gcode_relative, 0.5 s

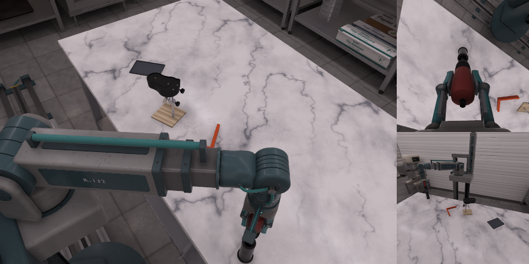R 445 -344 222, -1 0 -100, -55 83 0, 37. Base. Camera 136 -548 972, 37 54 -76, 82 -57 0

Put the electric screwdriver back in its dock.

G91 G1 X-0.8 Y1.3 Z-18.1 A0.0 B0.0 C0.0 S0.1
